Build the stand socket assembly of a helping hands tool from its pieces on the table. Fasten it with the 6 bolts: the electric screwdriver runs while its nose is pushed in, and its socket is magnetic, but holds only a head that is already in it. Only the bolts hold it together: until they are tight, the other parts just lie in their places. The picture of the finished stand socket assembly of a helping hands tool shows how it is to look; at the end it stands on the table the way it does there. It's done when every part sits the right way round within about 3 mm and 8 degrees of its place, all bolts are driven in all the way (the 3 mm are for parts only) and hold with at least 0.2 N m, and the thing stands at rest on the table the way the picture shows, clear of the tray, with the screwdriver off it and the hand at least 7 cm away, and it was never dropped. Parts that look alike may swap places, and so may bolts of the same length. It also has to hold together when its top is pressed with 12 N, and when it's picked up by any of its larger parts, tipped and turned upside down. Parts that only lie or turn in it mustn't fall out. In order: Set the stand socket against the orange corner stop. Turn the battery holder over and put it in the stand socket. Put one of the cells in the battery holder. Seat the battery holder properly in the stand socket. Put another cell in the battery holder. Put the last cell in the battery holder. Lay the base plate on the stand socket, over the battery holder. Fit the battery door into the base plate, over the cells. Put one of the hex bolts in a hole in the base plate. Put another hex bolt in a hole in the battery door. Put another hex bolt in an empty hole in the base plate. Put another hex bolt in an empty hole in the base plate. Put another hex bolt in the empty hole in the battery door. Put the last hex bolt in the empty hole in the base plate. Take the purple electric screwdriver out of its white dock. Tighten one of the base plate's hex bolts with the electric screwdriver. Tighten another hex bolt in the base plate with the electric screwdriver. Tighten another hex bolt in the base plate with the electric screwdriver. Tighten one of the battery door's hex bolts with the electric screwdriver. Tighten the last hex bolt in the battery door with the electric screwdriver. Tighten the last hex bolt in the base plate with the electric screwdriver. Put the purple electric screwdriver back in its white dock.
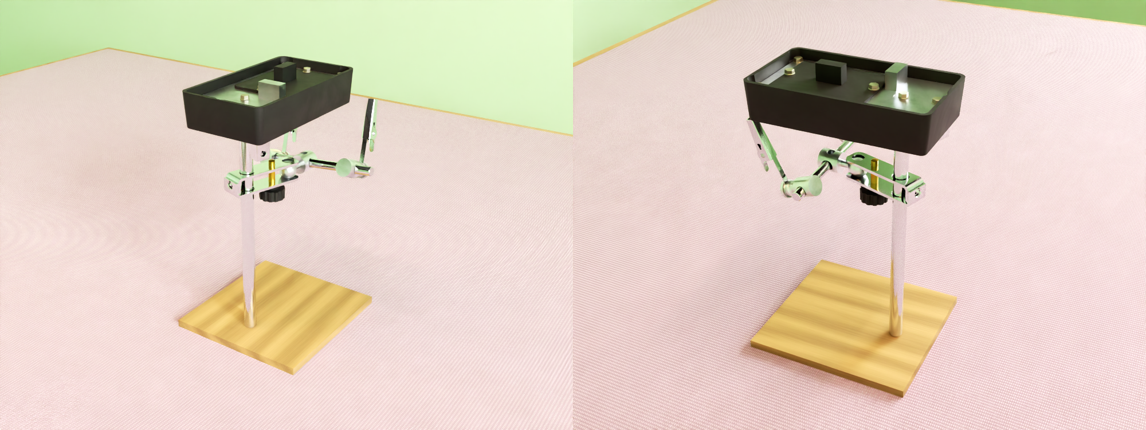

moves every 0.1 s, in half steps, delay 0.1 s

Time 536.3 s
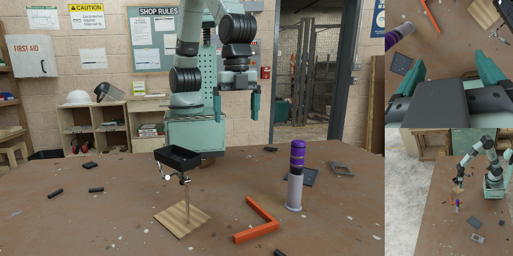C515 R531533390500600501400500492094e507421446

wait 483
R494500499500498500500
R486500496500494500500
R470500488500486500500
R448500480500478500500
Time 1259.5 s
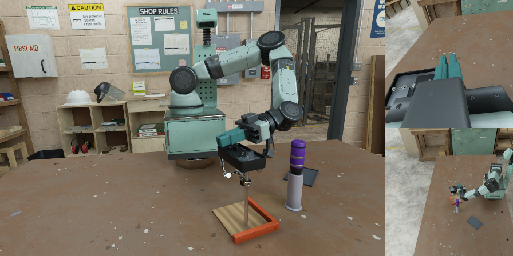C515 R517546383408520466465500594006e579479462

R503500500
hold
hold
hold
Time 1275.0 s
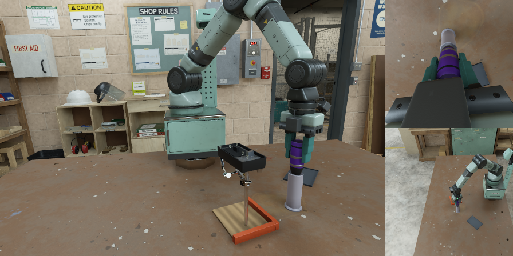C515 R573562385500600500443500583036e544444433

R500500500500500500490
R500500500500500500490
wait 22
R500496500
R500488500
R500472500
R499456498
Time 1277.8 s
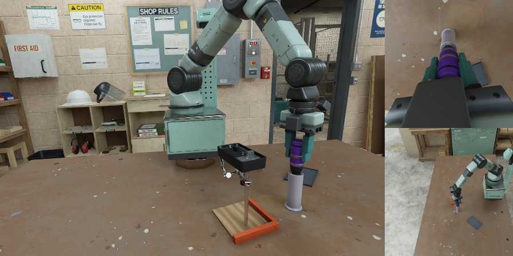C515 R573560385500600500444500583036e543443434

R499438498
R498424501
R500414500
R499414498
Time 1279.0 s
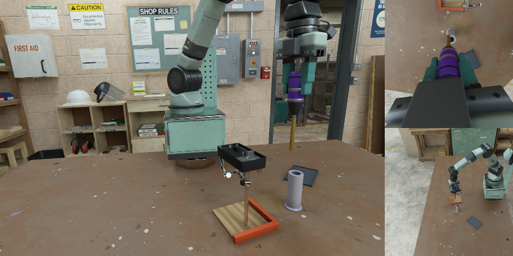C515 R564514377500600500449500586036e528428444

R431462453500512500500
R425476455500514500500
R424488456500514500500
R421494459500514500500
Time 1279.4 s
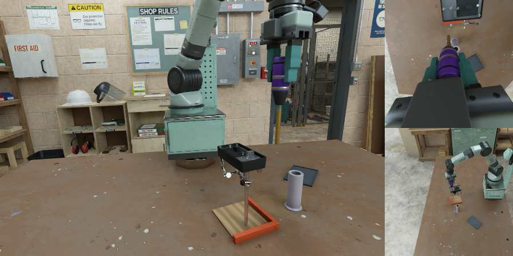C515 R547507366500600501458500591036e522427440

R428500465500512500500
R446502474500508500500
R463504483500506500500
R480504491
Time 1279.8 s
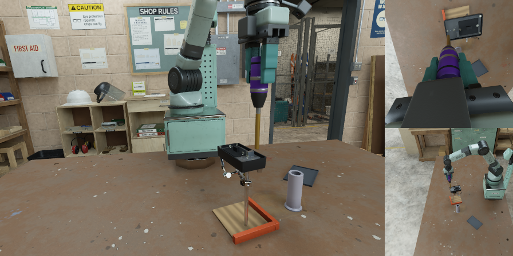C515 R535508360500600501465499594036e518428437

R490504498
hold
hold
hold
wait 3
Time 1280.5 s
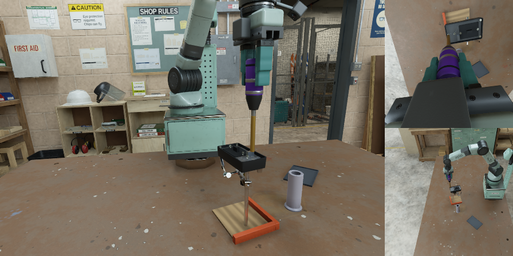C515 R534508360500600501465500594036e518428437

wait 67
R500500500
R500504500
R501508502
R503508500
R503510500
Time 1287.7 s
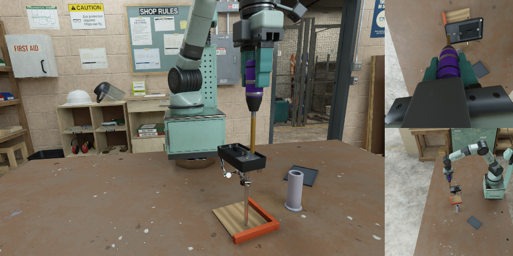C515 R534509360500600501465499594036e518428437

R503510500
R500510500
R500510500
R500508500
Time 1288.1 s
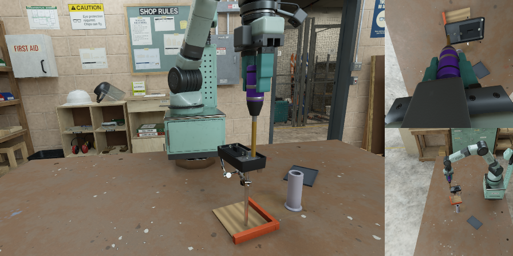C515 R535512360500600501465499594036e519428436

R502504499
R499502498
hold
R499502498
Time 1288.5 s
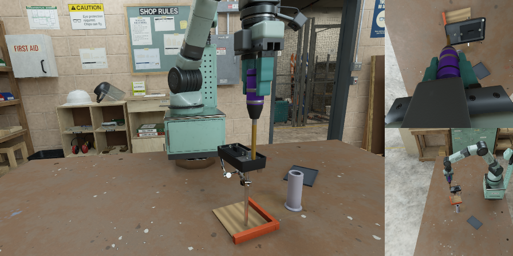C515 R535513360501600501465499594036e519429435

R499502498
R499506498
R500508500
R500510500
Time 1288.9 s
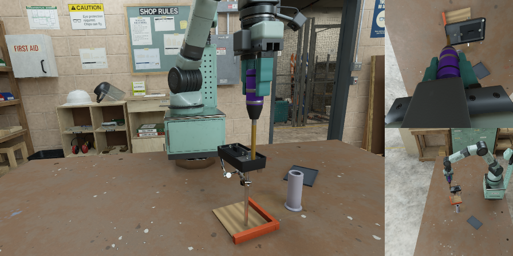C515 R534514360501600501465499594036e519429435

R500510500
hold
R500508500
hold
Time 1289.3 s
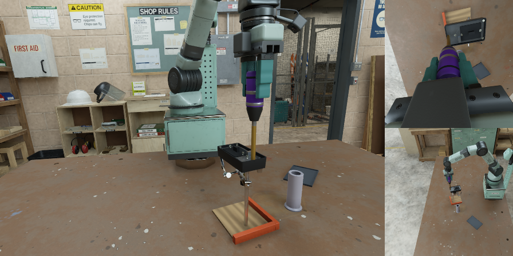C515 R534514360501600501465499594036e519429435

hold
R498506501
hold
hold
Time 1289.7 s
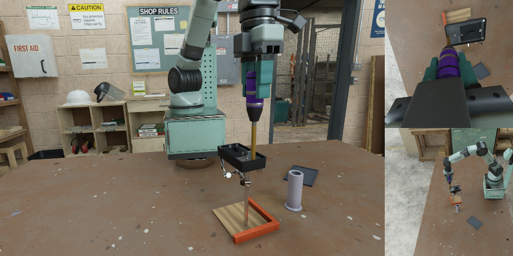C515 R534515360501600501465499594036e519429435

R499508498
hold
R500508500
R500508500
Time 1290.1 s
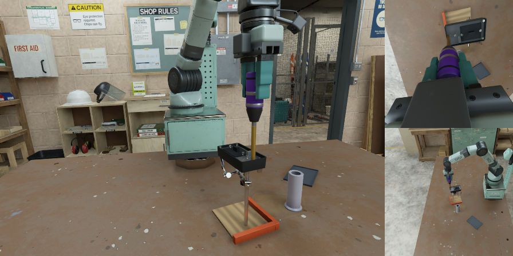C515 R534515360501600501465499594036e519429435

hold
hold
R500508500
hold
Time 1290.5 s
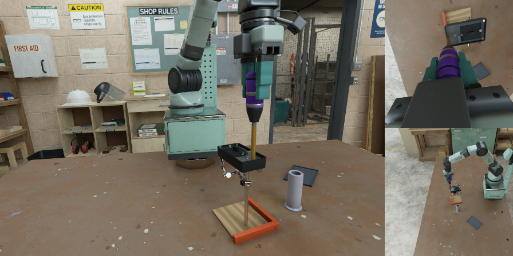C515 R534515360501600501465499594036e519429435

R498508501
R498508501
R497510500
hold
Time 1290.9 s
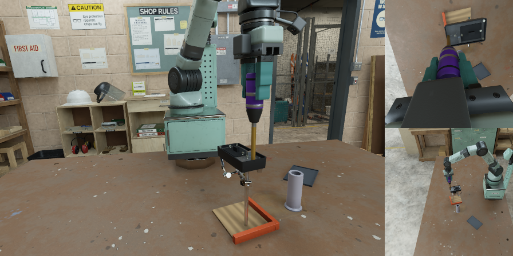C515 R534515360501600501465499594036e519429435

hold
R500510500
hold
hold
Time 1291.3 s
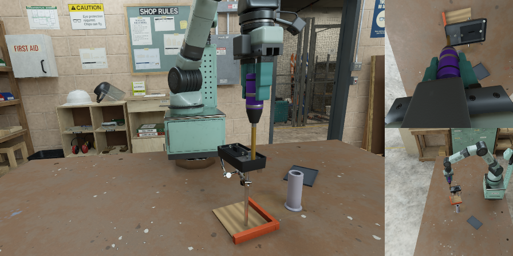C515 R534516360501600501465499594036e519429435

hold
hold
R500512500
hold
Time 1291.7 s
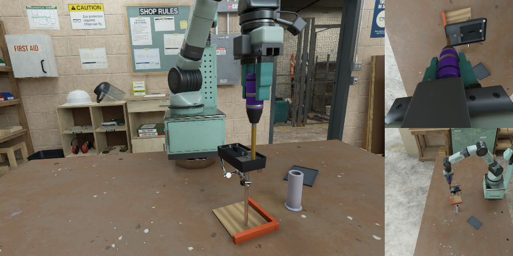C515 R534516360501600501465499594036e519429435

hold
hold
hold
hold
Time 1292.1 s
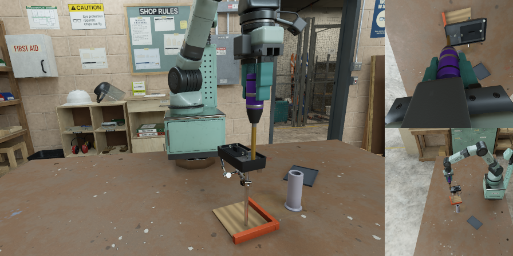C515 R535516360501600501465499594036e519429435

hold
hold
hold
hold
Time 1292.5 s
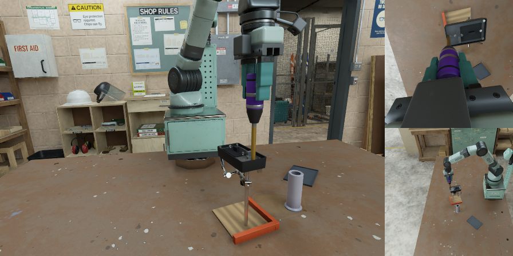C515 R535516360501600501465499594036e519429435

hold
hold
R498506501498498501500
R498498501498494501500
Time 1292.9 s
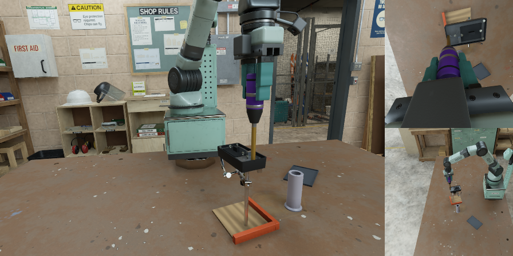C515 R535516360501600501465499594036e519429435

R498494501498492501500
R500494500
R499494498
R497492500
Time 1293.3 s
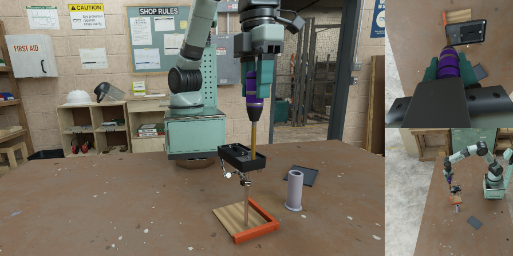C515 R535514360500600501461499592036e519429435

R497490500
hold
hold
hold
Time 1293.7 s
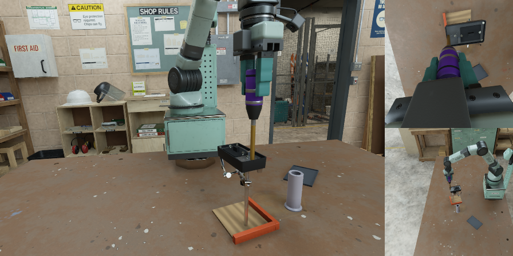C515 R534513360500600500461500592036e519428436

hold
hold
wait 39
R501496502
R501492502
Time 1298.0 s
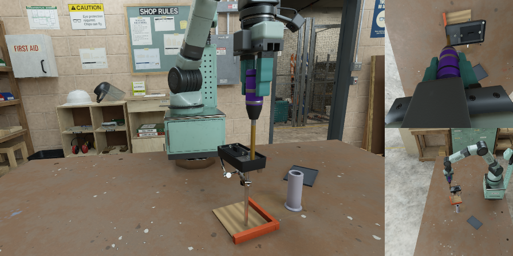C515 R534513360500600500461500592036e519428436

R501484507
R498474517
R495470532500502500500
R493470549
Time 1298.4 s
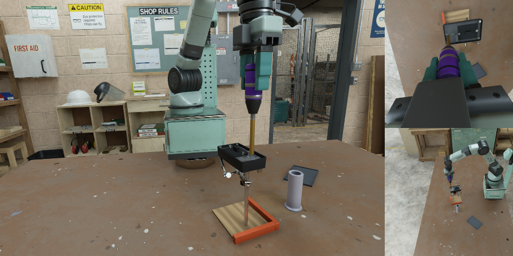C515 R534509363500600500462500592036e517426439

R490474564500504500500
R488484581
R485496587500504500500
R486504575
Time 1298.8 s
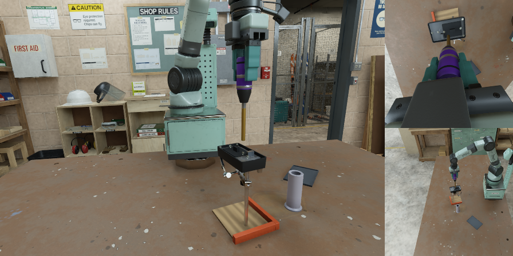C515 R531506379500600500464500593036e510419453

R489508553503502500500
R493506533503502500500
R498504520
R499502508
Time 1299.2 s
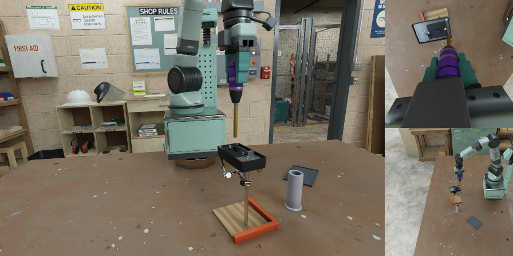C515 R530508387500600501465499594036e506417458

hold
hold
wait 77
R503502500
R506508501
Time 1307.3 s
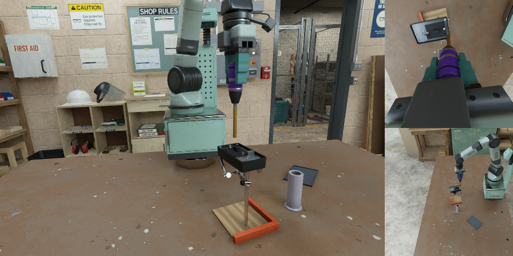C515 R530508388500600501465499594036e507417458

R506510501
R506510501
R504508502
R503510500
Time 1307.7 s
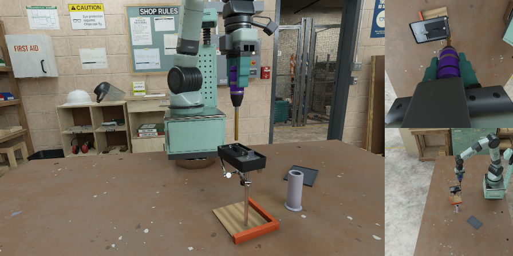C515 R531511388500600501465499594036e508417457

R503510500
R502508499
R500506500
R500506500
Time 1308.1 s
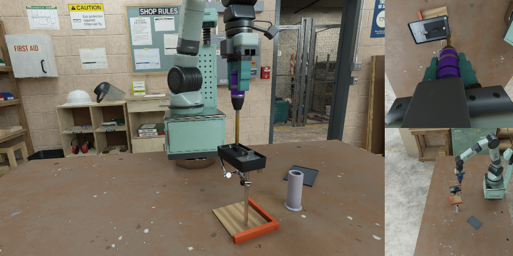C515 R531513388500600501465499594036e508418457

R500508500
R500510500
R500508500
R500508500
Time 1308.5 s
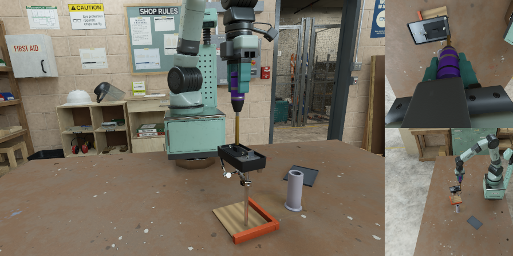C515 R531514388500600501465499594036e509418456

hold
hold
R500508500
hold
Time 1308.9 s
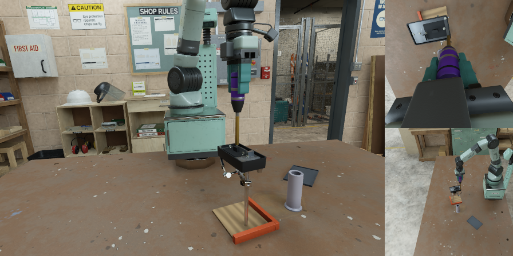C515 R531514388500600501465499594036e509418456

hold
hold
hold
R500508500
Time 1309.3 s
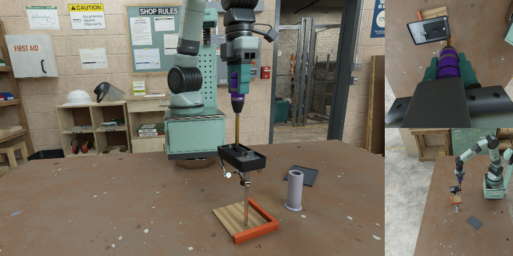C515 R531514388500600501465499594036e509418456

hold
hold
hold
R500508500
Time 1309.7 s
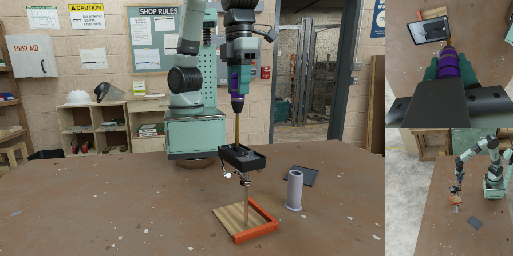C515 R531515388500600501465499594036e509418456

hold
R500508500
hold
R500508500
